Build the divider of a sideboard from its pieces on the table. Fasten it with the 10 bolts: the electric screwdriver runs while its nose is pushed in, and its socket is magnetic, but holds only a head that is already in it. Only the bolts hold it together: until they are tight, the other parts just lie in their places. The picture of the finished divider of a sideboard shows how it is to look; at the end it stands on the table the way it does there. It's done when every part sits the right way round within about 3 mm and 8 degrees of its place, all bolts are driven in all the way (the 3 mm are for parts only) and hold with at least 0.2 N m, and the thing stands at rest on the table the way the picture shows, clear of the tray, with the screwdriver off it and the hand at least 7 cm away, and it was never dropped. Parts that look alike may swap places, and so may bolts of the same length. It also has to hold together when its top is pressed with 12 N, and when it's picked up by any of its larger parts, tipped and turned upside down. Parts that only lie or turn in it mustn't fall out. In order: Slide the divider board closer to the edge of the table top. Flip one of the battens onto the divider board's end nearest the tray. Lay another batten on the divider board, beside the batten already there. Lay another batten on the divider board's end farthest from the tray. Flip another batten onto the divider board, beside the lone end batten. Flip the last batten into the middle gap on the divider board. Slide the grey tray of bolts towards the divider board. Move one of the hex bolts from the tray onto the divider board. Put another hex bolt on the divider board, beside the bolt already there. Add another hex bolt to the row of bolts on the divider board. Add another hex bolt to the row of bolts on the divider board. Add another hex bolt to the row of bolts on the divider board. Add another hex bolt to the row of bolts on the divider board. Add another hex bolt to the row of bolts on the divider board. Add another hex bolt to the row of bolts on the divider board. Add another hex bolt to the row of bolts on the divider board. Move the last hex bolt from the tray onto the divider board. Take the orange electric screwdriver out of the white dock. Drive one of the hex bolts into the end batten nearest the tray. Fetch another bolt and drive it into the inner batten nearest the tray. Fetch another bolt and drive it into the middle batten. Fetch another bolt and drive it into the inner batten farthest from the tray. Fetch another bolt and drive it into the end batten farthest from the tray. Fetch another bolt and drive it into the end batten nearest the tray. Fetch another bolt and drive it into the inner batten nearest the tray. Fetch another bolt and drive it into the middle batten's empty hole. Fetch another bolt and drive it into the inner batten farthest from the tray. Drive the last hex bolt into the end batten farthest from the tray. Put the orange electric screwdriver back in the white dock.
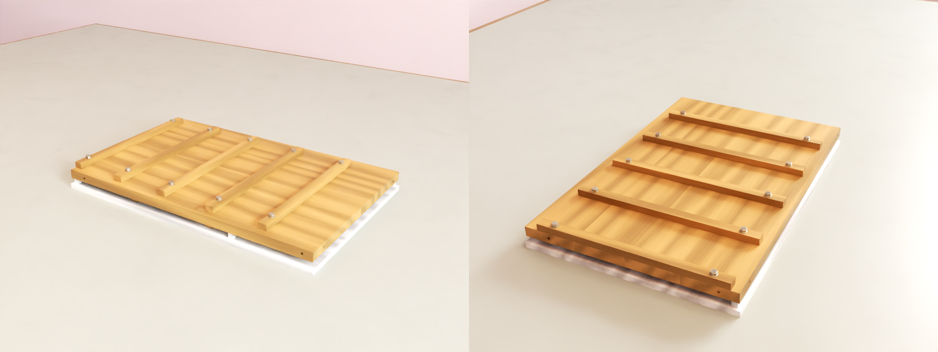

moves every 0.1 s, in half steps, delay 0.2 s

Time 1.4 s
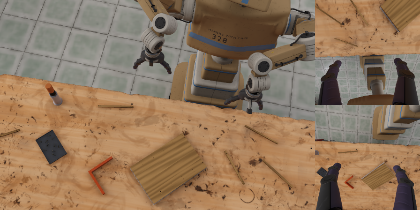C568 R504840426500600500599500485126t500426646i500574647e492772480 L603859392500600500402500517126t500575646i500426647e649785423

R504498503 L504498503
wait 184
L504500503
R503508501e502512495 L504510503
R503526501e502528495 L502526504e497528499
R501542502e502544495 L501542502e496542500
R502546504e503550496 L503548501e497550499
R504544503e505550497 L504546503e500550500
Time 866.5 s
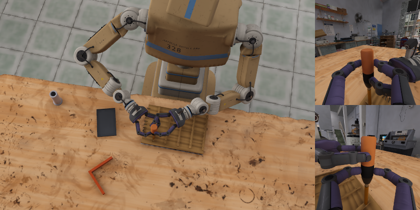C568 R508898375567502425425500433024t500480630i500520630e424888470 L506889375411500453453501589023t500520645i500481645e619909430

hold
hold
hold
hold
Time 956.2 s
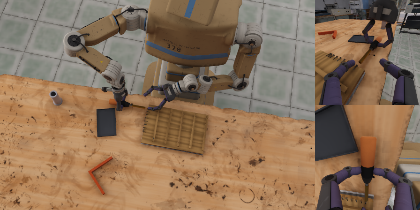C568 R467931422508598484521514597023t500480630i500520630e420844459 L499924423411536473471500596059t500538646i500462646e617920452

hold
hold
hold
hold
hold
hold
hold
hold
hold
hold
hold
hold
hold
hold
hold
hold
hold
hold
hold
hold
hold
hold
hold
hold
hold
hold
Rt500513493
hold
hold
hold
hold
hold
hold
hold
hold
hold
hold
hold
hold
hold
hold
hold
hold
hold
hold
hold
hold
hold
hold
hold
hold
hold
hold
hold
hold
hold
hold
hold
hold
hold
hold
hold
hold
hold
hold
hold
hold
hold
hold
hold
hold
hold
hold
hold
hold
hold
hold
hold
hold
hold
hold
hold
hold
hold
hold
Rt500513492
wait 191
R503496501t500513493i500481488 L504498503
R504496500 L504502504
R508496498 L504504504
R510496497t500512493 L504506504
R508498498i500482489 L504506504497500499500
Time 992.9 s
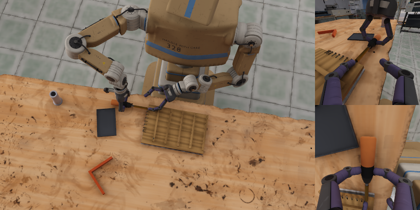C568 R470931421508598484521514597023t500480630i500520630e422844457 L500928424411536472471502596060t500538646i500462647e617922458

hold
hold
Li500500499
hold
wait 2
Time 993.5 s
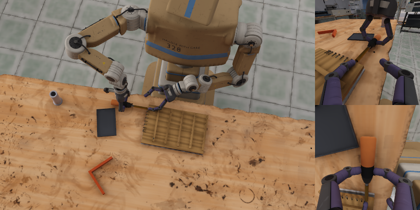C568 R470931421508598484521514597023t500480630i500520630e422844457 L500928424411536472471502596059t500538646i500462647e617922458

hold
Li500500501
hold
hold
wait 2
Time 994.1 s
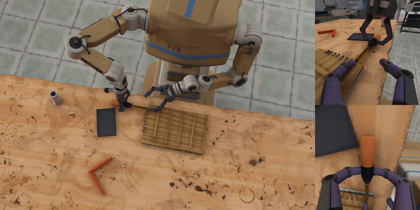C568 R470931421508598484521514597023t500480630i500520630e422844457 L500928424411536473471502596059t500538646i500462646e617922458

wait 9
Li500500501
R507496501
hold
R509496500
R509494500
hold
hold
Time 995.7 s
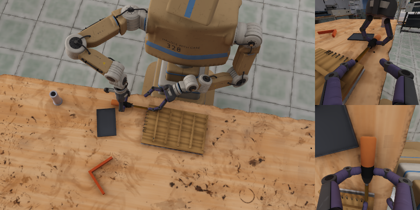C568 R470932421508598484521514597023t500479630i500520630e422844456 L500928424411536472471502596059t500538646i500462647e617922458

hold
R504496500 Li500501500
hold
L503500501
R504494500 L503498501
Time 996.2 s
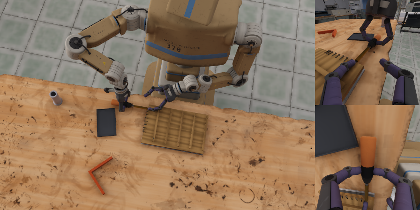C568 R470931421508598484521514597023t500480630i500520630e422844456 L500928424411536472471502596059t500538646i500462647e617922458

L502494504
R503494501 L502492504i500500499
Rt500514493i500480488 L501488502
R497496504t500514492i500482491 L499486498i500499500
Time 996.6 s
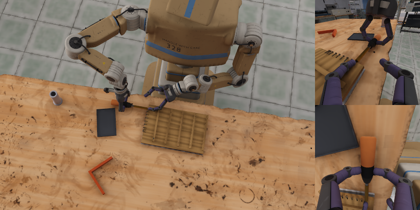C568 R470931421508598484521514597024t500479630i500520630e422844456 L500927424411536473471502596059t500538646i500462647e617922458

R491496505 L501486497
R487496505t500513492i500483492 L503488496
R487494505t500512493i500484492 L502492495
R491496505 L500496496
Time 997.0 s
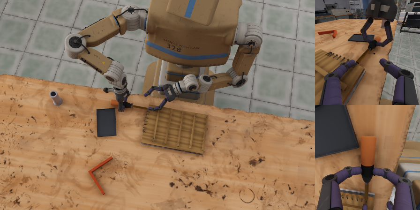C568 R469931421508598484521514597022t500480631i500519630e421844458 L500925423411536473471501596059t500538646i500462647e616922457

R495496503t500510494i500485492
L503498501
Ri500486493
R501496502t500509495
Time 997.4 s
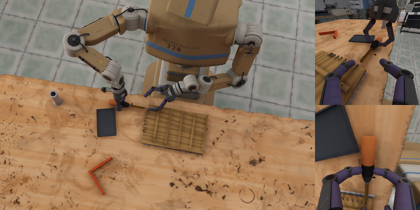C568 R467931422508598484521514597022t500481631i500520630e419845460 L499925422411536473471501596060t500538646i500462647e616921456

Ri500487493
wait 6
Rt500508495
hold
hold
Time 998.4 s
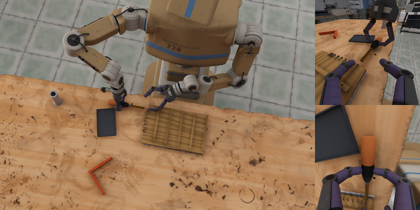C568 R466931422508598484521514597022t500481631i500519630e419845460 L500925422411536473471501596060t500538646i500462647e616921456

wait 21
R503494501499500503500
R501492502500500504500t500508496
R501492502501500506500
R499496503
R501500502502500504500
R502502504
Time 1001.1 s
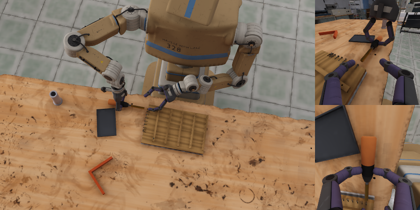C568 R466931422506599484521515597022t500481631i500519630e420844458 L500925422411536473471501596060t500538646i500462647e616921456

R504502503
R504500503
Ri500488493
hold
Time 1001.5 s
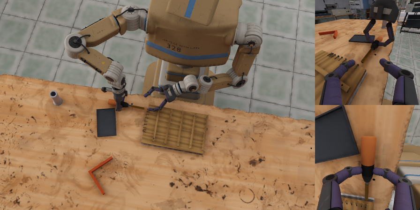C568 R466932422504599485521514597022t500481631i500519630e421844457 L500925422411536473471501596060t500538646i500462647e616921456

R503496501
hold
hold
Ri500488494
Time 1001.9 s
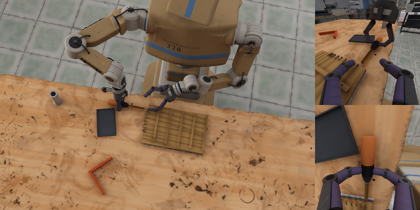C568 R466932422504599485521514597022t500481631i500519630e421845457 L500925422411536473471501596060t500538646i500462647e616921456

R503498501t500504498i500494497
Rt500499500i500501500
Rt500497500i500502500
Ri500503500
Ri500502500
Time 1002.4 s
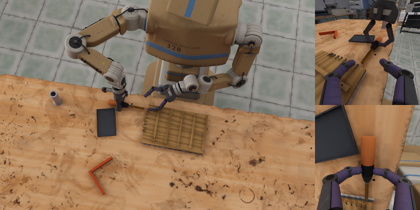C568 R466932422504599485521514597022t500480631i500519630e421845457 L500925422411536473471501596060t500538646i500462647e616921456

hold
R502496504t500495499i500504500
hold
Rt500497499
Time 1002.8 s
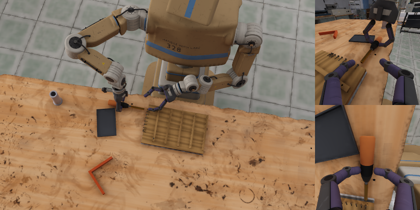C568 R466932422504599485521514597027t500478631i500521630e421845457 L500925422411536473471501596060t500538646i500462647e616921456

hold
Ri500501501
hold
hold
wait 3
